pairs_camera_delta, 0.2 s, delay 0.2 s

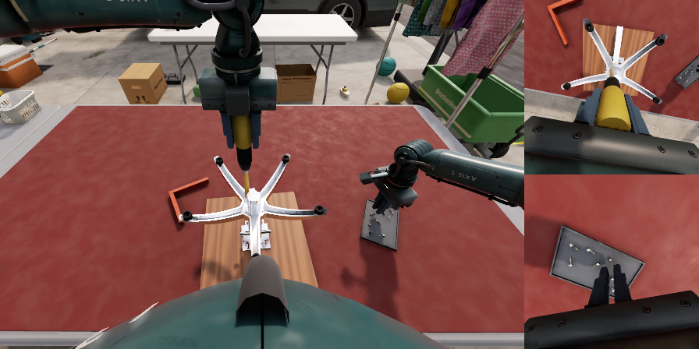R 344 98 670, 0 68 73, -24 -71 66, 9. L -34 -62 413, 0 70 71, 100 1 0, 34. Base. Head 0 47. Camera 598, 0 -68 -73

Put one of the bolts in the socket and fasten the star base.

R: position x=+0 y=+1 z=-1 rotation rx=+0.0 ry=-0.1 rz=+0.1 grip=+1 | L: position x=+0 y=+5 z=+5 rotation rx=+0.0 ry=+0.0 rz=+0.0 grip=-34 | base forward=+0 left=+0 turn_left=+0.0 | head pan=+0.1 tilt=-0.1
